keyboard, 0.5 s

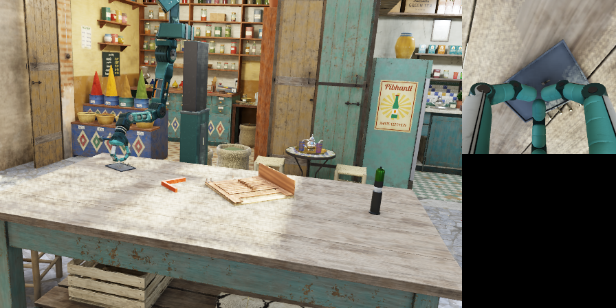R -584 570 2080, -2 100 -9, 27 9 96, 9, tips 0 -13 136, 11 6 137, -11 6 136. Base. Camera 605, 1 23 97, 100 -5 0

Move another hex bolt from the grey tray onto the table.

> a1 f23 w1
